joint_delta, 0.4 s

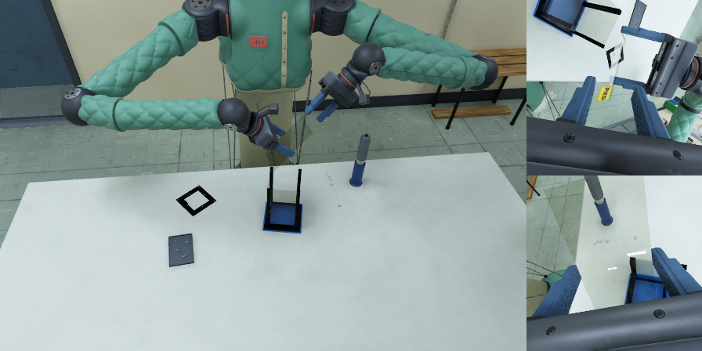R joints 76 47 -75 123 108 -56 -32, 609 1 295, -13 73 -67, 98 18 0, 85. L joints 73 56 -59 133 -82 67 -95, 585 89 378, 13 -66 -74, 13 -73 67, 44. Torso joints 661. Base. Camera 1534 -140 1114, -69 5 -72, 8 100 -1

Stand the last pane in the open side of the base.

R500498499500497502502487 L501499500500500502501500 B500500500
